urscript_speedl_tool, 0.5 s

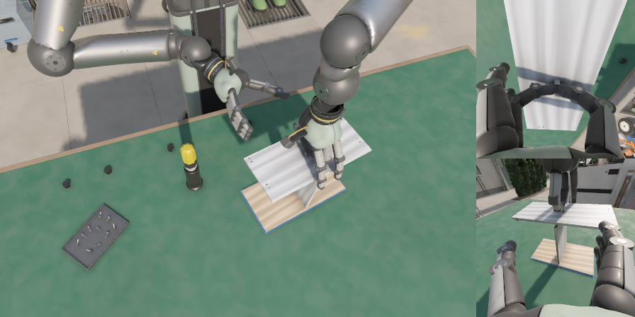R 77 656 497, 74 21 -64, -65 0 -76, 126, tips 0 -75 145, 23 74 147, 0 74 147, -23 74 147. L 176 659 386, 1 100 -1, -49 2 87, 1, tips 0 12 129, 23 -77 145, 0 -7 131, -23 -77 145. Base. Camera 1634, 2 87 49, 100 -2 0

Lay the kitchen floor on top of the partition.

speedl(in_tool([0.000, 0.000, 0.000, 0.00, 0.00, 0.00]), a=5) # right
rq_move(0) # right
set_thumb([0.000, 0.000, 0.000]) # right
set_index([0.000, 0.000, 0.000]) # right
set_middle([0.000, 0.000, 0.000]) # right
set_ring([0.000, 0.000, 0.000]) # right
speedl(in_tool([0.005, 0.002, 0.018, -0.04, -0.02, 0.00]), a=5) # left
rq_move(255) # left
set_thumb([0.000, 0.000, 0.000]) # left
set_index([0.000, 0.000, 0.000]) # left
set_middle([0.000, 0.000, 0.000]) # left
set_ring([0.000, 0.000, 0.000]) # left
set_base([0.000, 0.000, 0.000])
